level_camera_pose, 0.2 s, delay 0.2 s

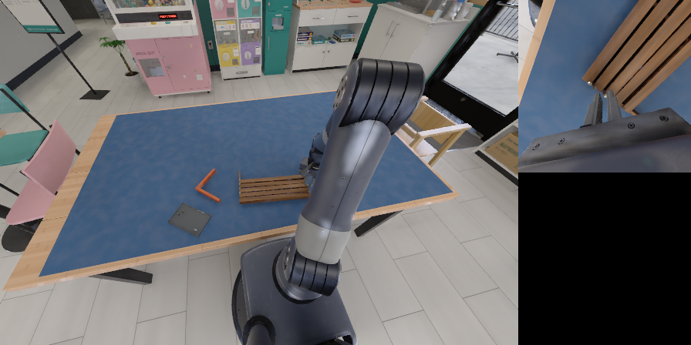R 219 642 421, -2 100 -6, -87 1 49, 11. Base. Camera 687, 0 80 60, 100 0 0
R555660355498600494413501549011 B500500500

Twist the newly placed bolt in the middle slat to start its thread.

R555661356496599488413503549011
